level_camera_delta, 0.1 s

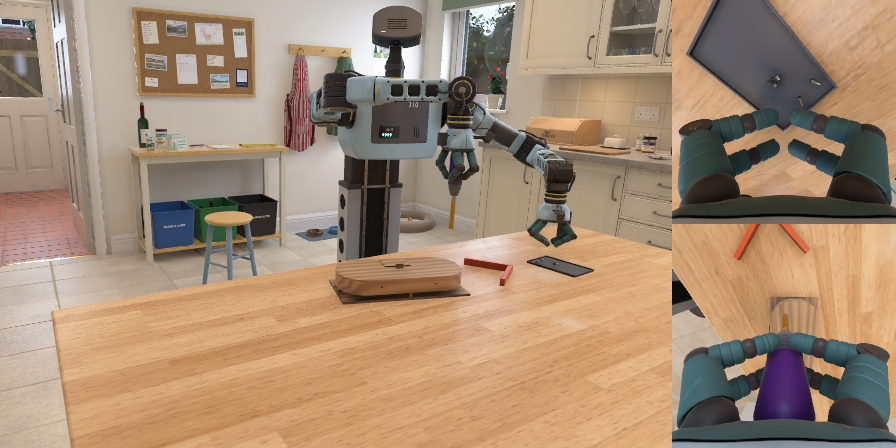R 298 213 1270, 0 100 -2, 23 -1 -97, 6, tips 19 -10 108, 19 12 108, -19 14 109, -19 -13 108. L 629 426 1448, 1 100 -1, -98 1 18, 8, tips 19 12 109, 19 -12 109, -19 -12 109, -19 12 109. Base. Camera 1228, 1 25 97, 100 -2 0

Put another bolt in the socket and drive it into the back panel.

R500499500500500500494t500509492i500485487m500483486r500516487 L477519510499462501499t500499500i500501500m500500500r500500500 B500500500
